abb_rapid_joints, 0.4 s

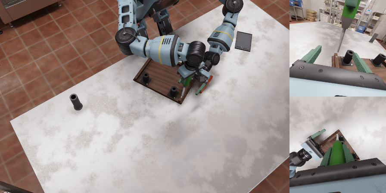R joints 117 39 -76 78 -93 104 -142, 591 -273 975, -4 0 -100, 2 -100 0, 33. L joints 102 -2 -108 60 -130 -14 31, 583 -227 853, 27 -94 -19, -96 -28 0, 100. Torso joints 386. Base. Camera 998 -805 1961, -39 28 -88, 57 82 1
T_ROB_R: MoveAbsJ [117.2,38.8,-76.1,78.4,-92.8,104.3,-141.8], vmax, fine, tool0;
T_ROB_R: g_MoveTo 33.0;
T_ROB_L: MoveAbsJ [102.3,-1.7,-108.0,60.4,-129.9,-14.4,31.4], vmax, fine, tool0;
T_ROB_L: g_MoveTo 100.2;
Set_torso [385.7];
Set_base [0.0,0.0,0.0];

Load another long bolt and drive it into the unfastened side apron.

T_ROB_R: MoveAbsJ [119.8,39.7,-78.3,79.9,-90.4,104.1,-140.6], vmax, fine, tool0;
T_ROB_R: g_MoveTo 0.0;
T_ROB_L: MoveAbsJ [102.5,1.3,-106.2,64.8,-129.8,-12.5,29.8], vmax, fine, tool0;
Set_torso [384.8];
Set_base [0.0,-0.1,0.0];
